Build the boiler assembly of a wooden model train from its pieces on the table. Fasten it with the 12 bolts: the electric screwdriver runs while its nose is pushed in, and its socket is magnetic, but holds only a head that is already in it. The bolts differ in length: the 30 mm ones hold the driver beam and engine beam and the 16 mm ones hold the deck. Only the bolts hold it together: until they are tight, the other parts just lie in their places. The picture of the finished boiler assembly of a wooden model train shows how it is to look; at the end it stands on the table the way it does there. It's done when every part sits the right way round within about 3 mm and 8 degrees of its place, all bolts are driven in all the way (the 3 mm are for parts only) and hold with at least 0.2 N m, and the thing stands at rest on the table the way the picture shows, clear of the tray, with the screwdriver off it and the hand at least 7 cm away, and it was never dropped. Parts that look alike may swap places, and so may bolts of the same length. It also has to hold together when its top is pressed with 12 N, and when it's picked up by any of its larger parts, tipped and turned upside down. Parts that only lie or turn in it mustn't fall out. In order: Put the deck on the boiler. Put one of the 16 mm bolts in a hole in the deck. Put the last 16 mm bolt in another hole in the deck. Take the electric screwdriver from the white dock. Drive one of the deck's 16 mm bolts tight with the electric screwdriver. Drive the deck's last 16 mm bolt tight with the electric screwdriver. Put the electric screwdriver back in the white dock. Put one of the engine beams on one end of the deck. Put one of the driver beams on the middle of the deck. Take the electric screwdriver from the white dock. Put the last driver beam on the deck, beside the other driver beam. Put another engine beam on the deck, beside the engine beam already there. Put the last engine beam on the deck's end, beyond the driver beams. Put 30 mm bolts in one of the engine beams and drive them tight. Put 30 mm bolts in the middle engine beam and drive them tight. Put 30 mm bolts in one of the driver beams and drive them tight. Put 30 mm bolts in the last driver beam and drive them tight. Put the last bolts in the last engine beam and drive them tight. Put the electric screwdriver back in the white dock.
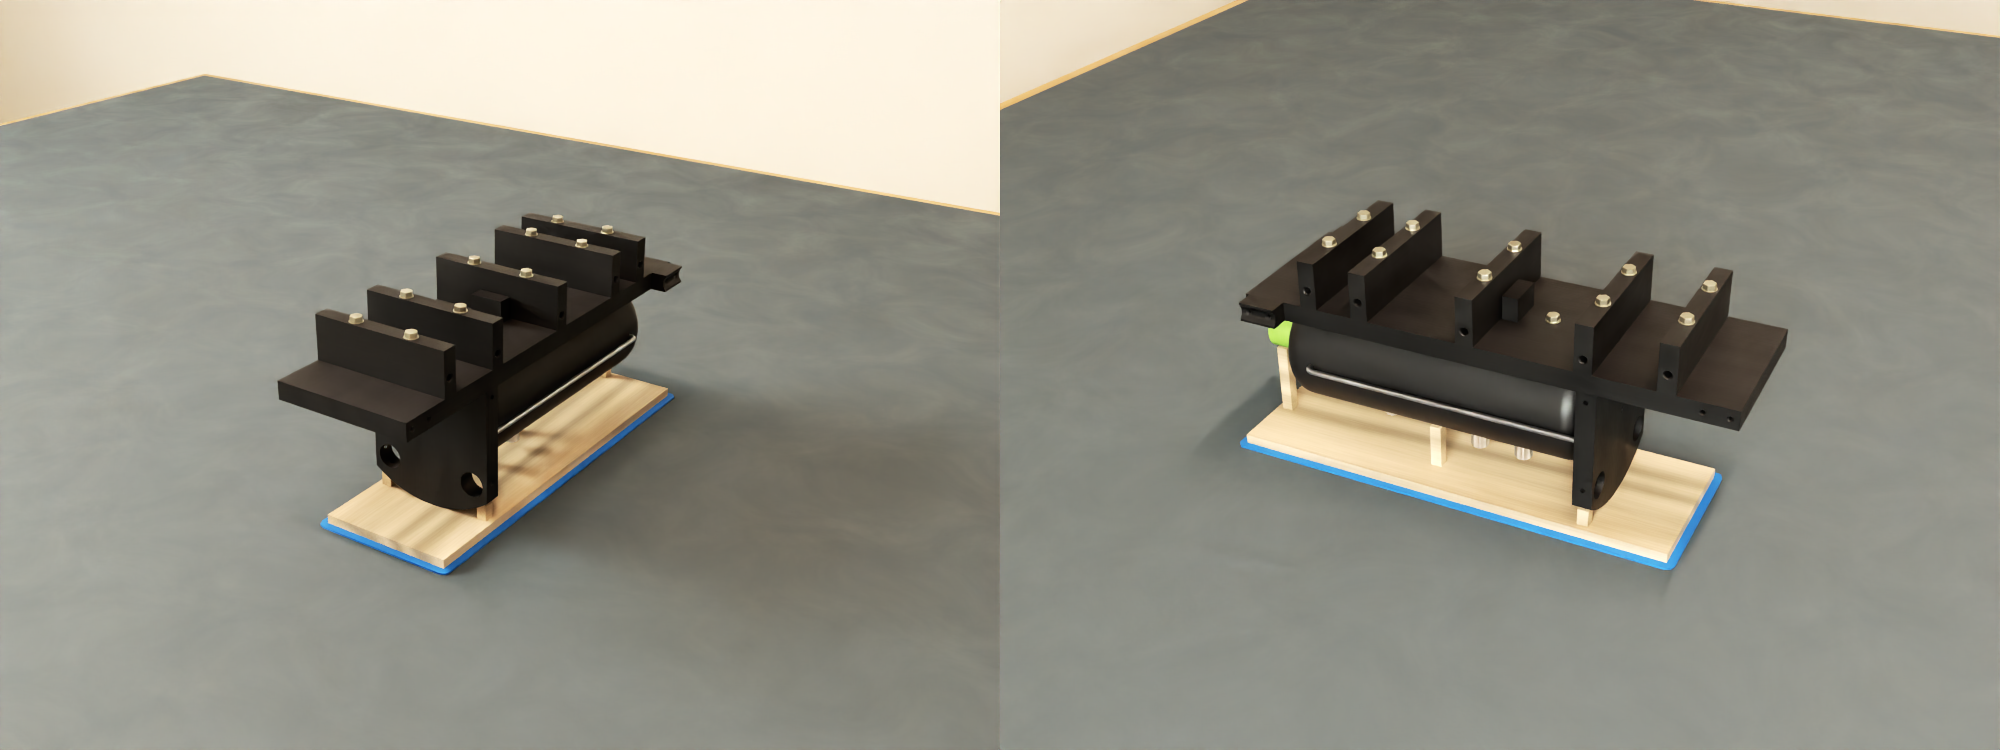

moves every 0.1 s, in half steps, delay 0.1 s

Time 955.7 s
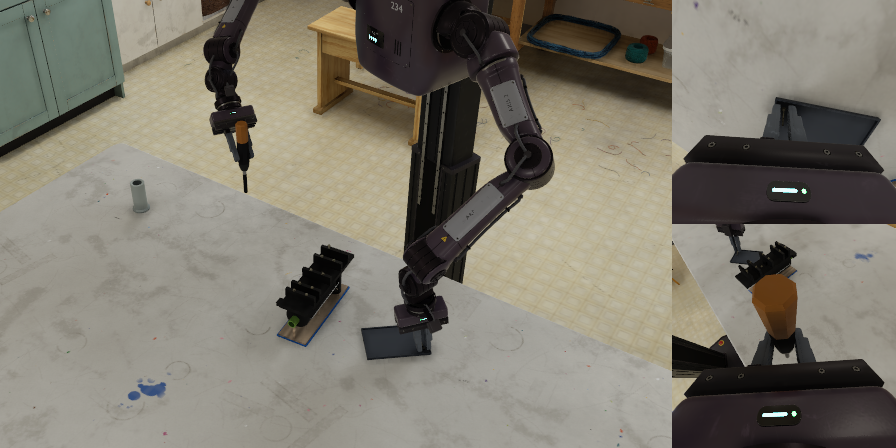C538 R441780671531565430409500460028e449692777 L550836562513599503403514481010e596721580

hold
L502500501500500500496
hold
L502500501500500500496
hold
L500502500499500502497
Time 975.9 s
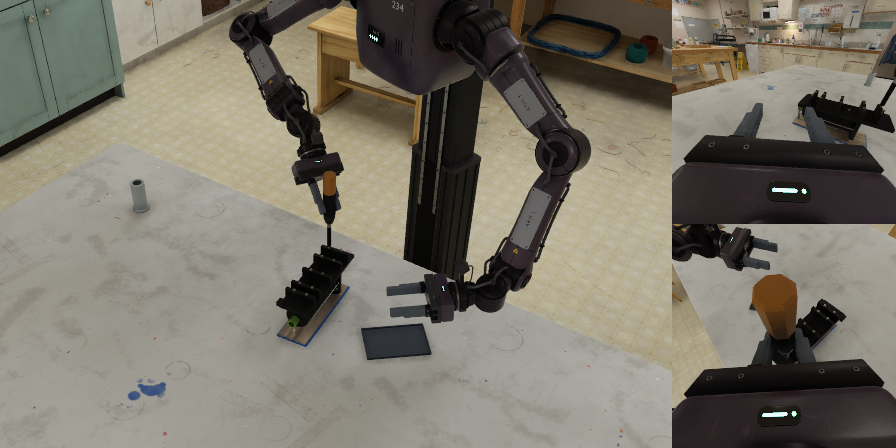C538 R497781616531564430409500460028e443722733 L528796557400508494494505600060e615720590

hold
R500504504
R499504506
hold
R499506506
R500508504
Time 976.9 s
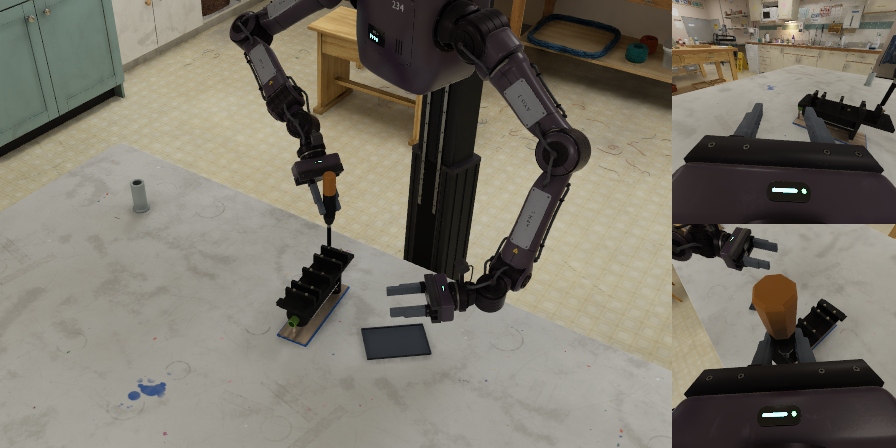C538 R497781617531564429409500460028e443723734 L528796557400508494494505600060e615720590

hold
R499510506
hold
hold
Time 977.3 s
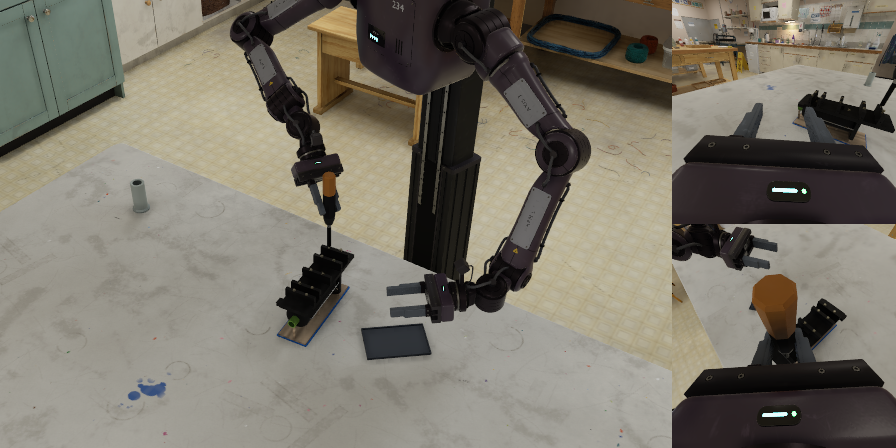C538 R496782617531563429409500460028e443723734 L528796557400508494494505600060e615720590

R499510506
hold
hold
hold
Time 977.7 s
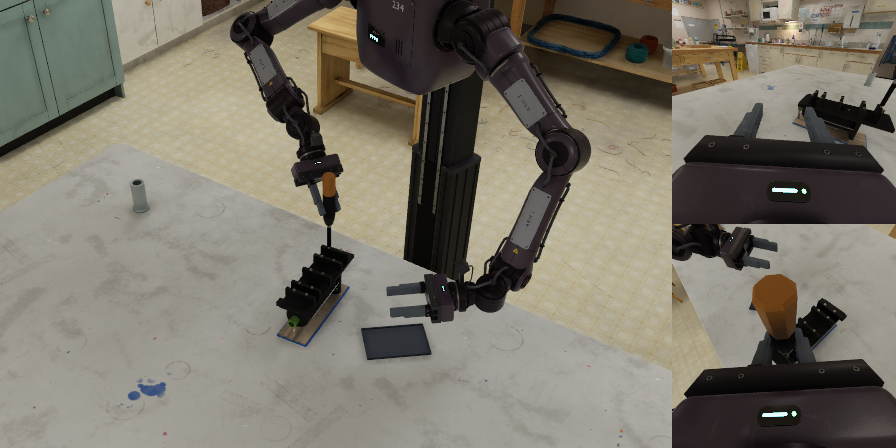C538 R496782617531563429409500460028e443723734 L528796557400508494494505600060e615720590

hold
hold
hold
hold
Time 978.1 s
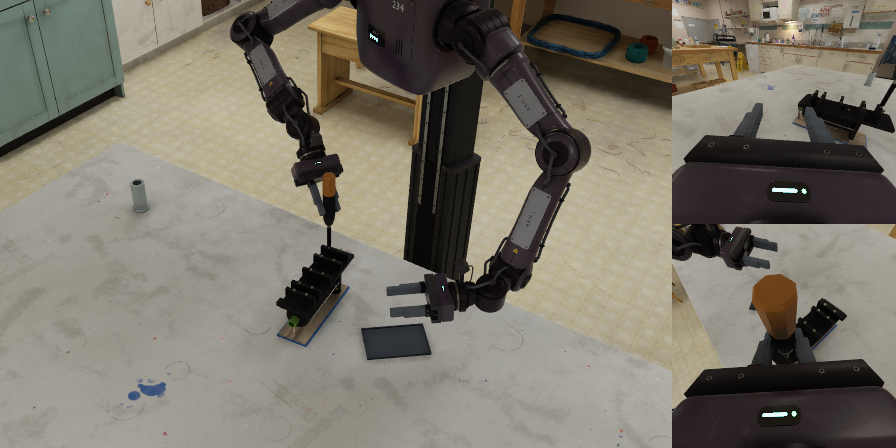C538 R496782617531563429409500460028e443723734 L528796557400508494494505600060e615720590

hold
hold
hold
hold
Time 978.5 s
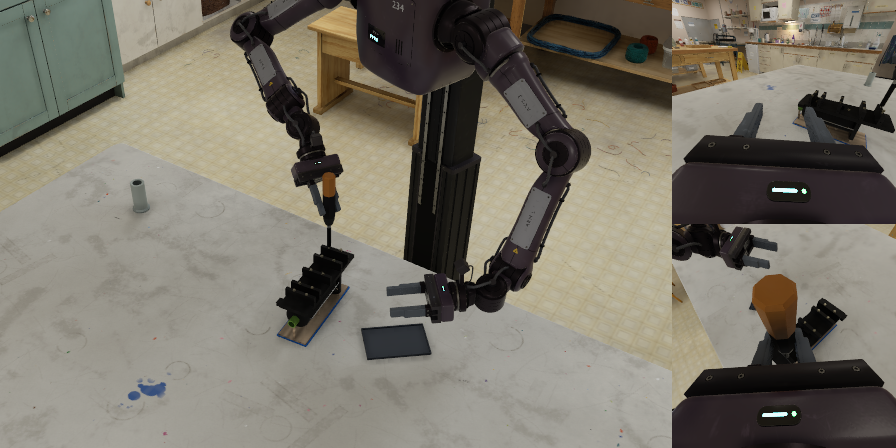C538 R496782617531563429409500460028e443723734 L528796557400508494494505600060e615720590

hold
hold
hold
hold
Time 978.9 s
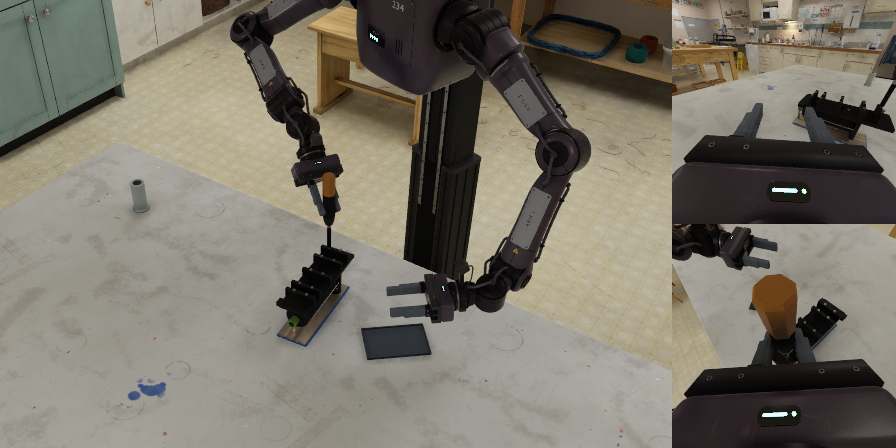C538 R496782617531563429409500460028e443723734 L528796557400508494494505600060e615720590

hold
hold
hold
hold
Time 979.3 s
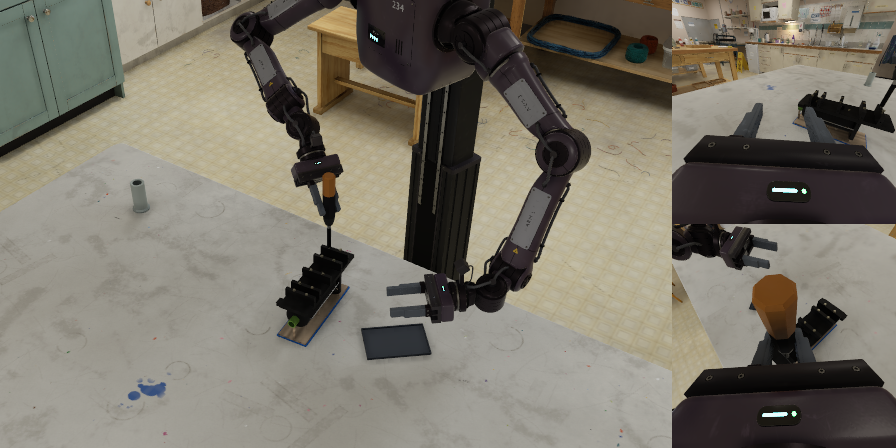C538 R496782617531563429409500460028e443723734 L528796557400508494494505600060e615720590

hold
hold
hold
R499508506
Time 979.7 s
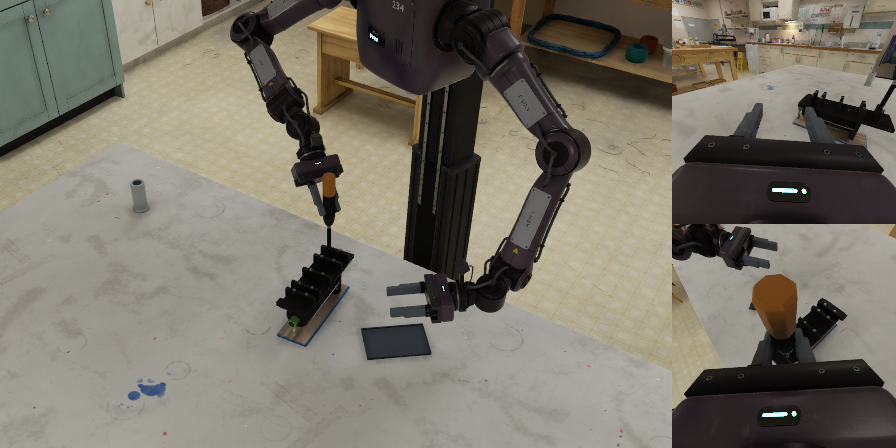C538 R496782617531563429409500460028e443723734 L528796557400508494494505600060e615720590

R499512506
hold
R499510506504500502500
R499510506
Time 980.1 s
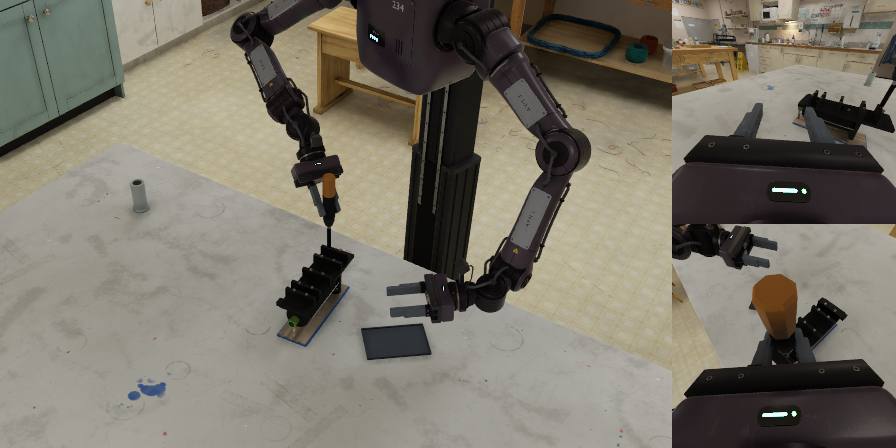C538 R496783617531563429409500460028e443723734 L528796557400508494494505600060e615720590

hold
R499510506
hold
R499510506
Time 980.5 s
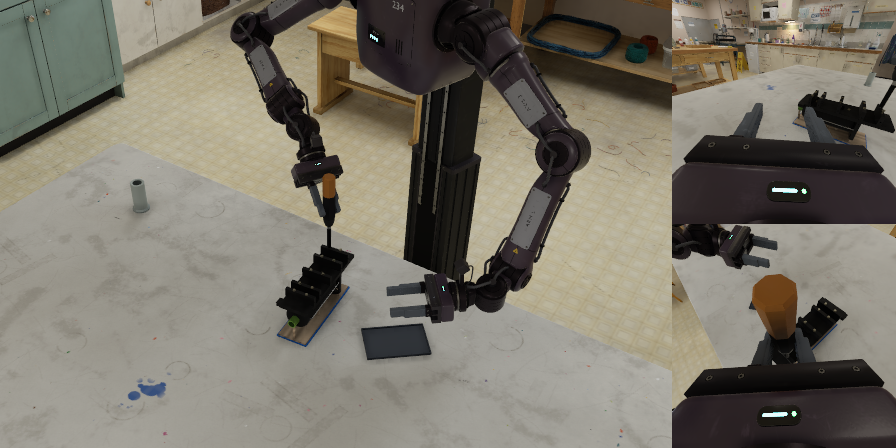C538 R496783617531563429409500459028e443723734 L528796557400508494494505600060e615720590

hold
R501510507
hold
R499510506
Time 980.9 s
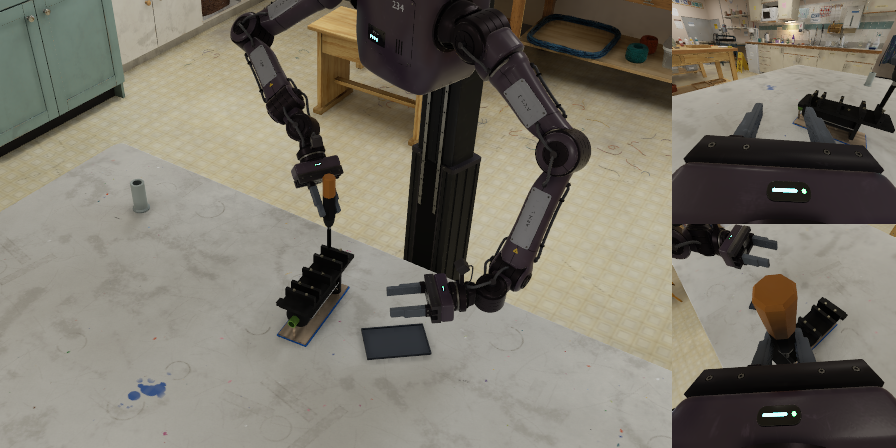C538 R497783617531564429409500460028e443723734 L528796557400508494494505600060e615720590

R499510506
hold
R499510506
hold
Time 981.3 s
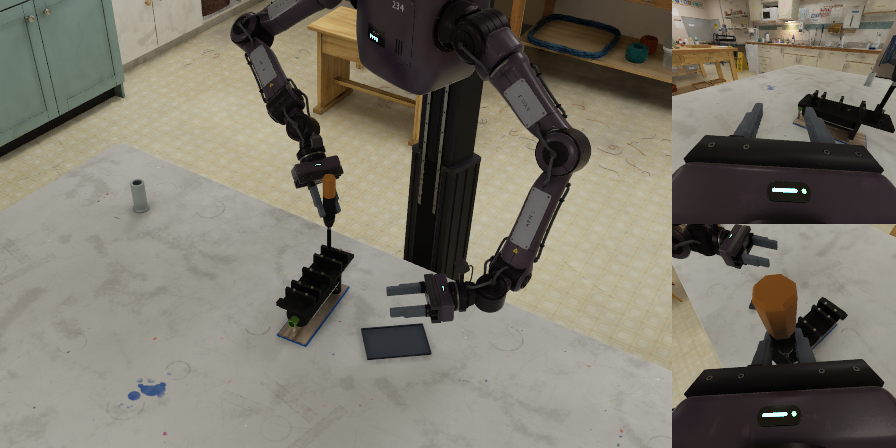C538 R497783617531564429409500459028e443723734 L528796557400508494494505600060e615720590

hold
hold
hold
hold
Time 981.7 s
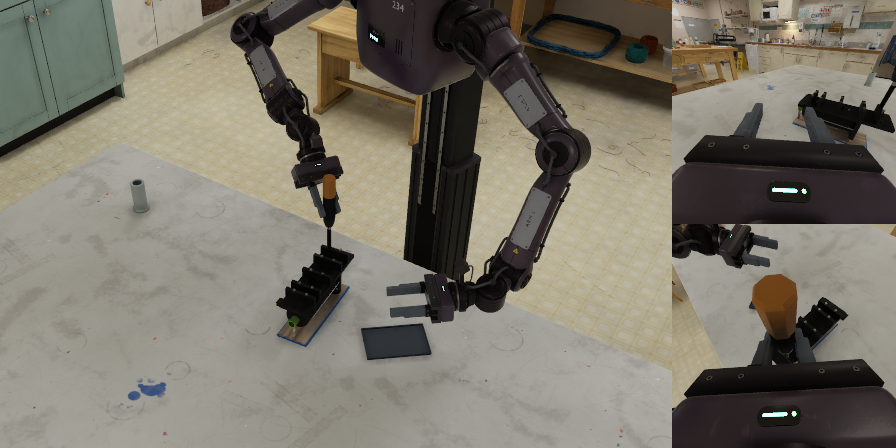C538 R497783617531564429409500459028e443723734 L528796557400508494494505600060e615720590

hold
hold
hold
hold
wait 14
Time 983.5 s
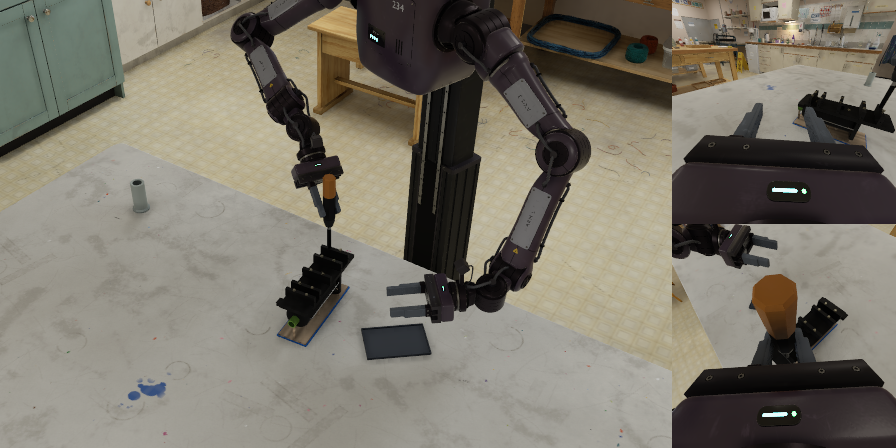C538 R497783617531564429409500459028e443723734 L528796557400508494494505600060e615720590

hold
R500504504
R500496504
R501486503
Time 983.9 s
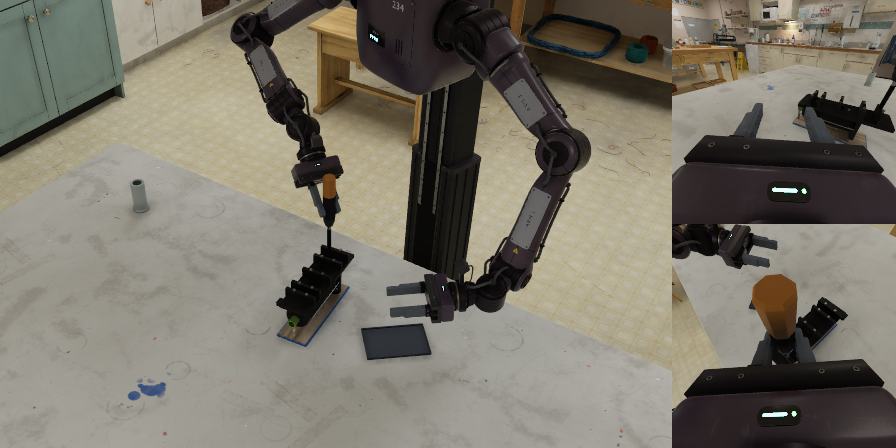C538 R497782617531564430409500459028e443723734 L528796557400508494494505600060e615720590

R502478501
R516470494
R533474489
R537486486
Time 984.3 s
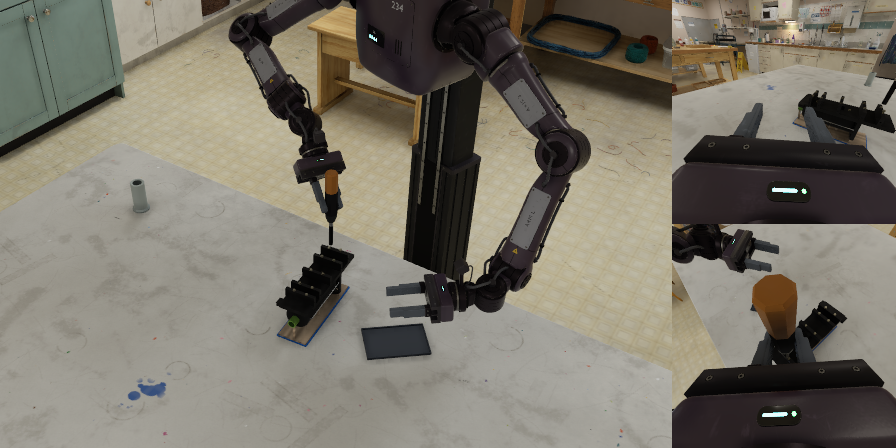C538 R500778615531565431409500460028e443723731 L528796557400508494494505600060e615720590

R529496489
R515500496
hold
hold
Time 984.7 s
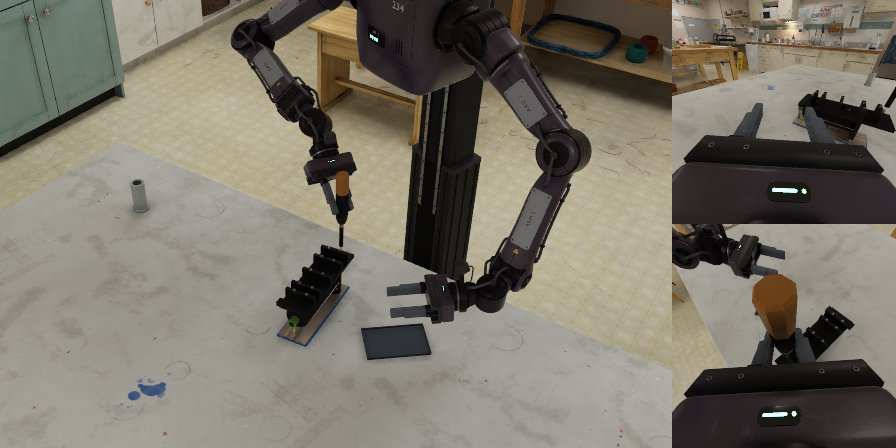C538 R504778613531565430409500460028e444725728 L528796557400508494494505600060e615720590

hold
R501498503
hold
hold
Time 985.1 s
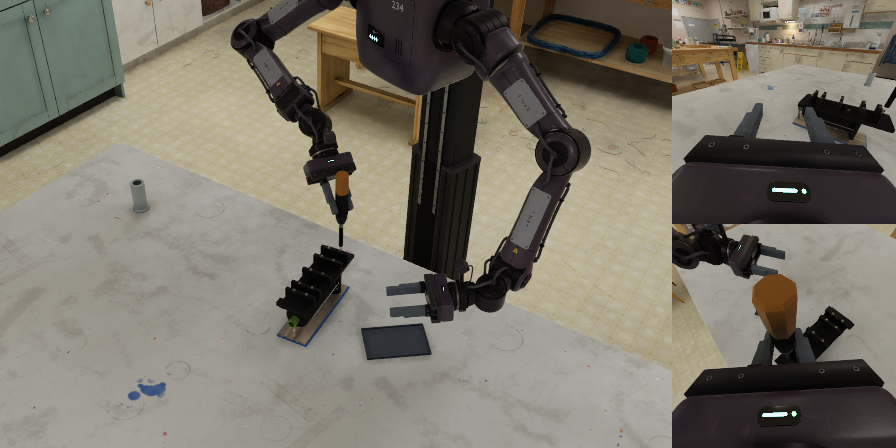C538 R504778613531565430409500460028e444725728 L528796557400508494494505600060e615720590

hold
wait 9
R501500503
R501504503e497498492
R501506503
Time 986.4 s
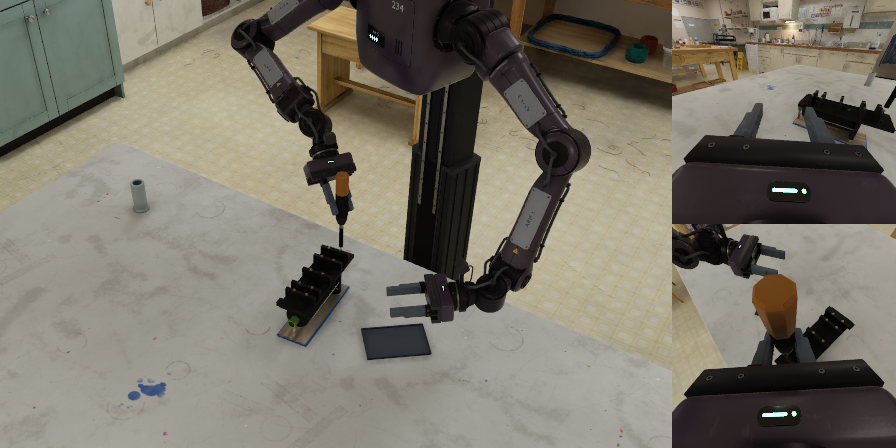C538 R504779613531565430409500459028e444725727 L528796557400508494494505600060e615720590

R499502502500500500500
hold
hold
R500498504
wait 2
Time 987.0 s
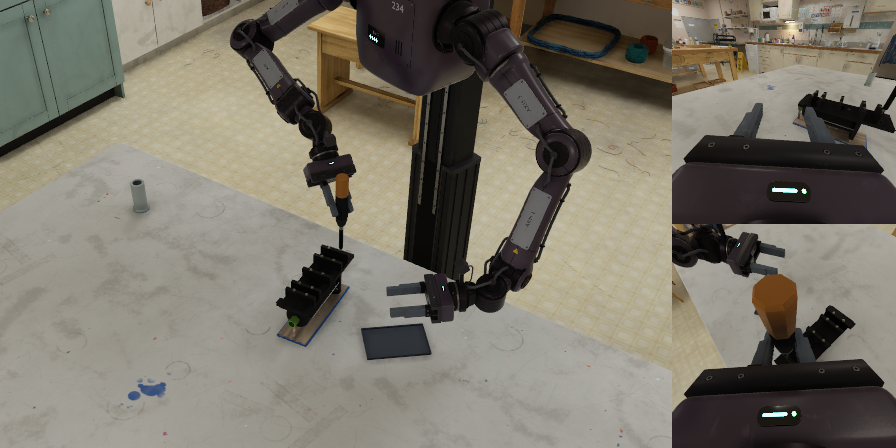C538 R504780613531565431409500459028e444725727 L528796557400508494494505600060e615720590

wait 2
R501500503
hold
R500502504
hold
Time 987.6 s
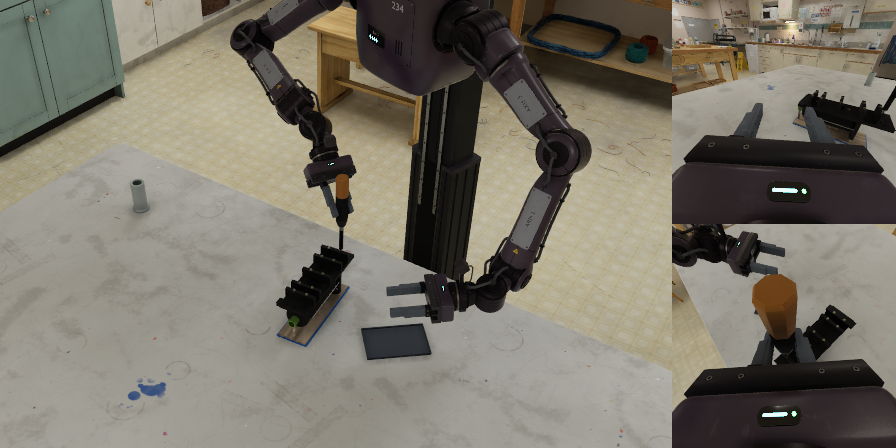C538 R504780613531565431409500459028e444725727 L528796557400508494494505600060e615720590

R500500504
R500502504
hold
R498504504
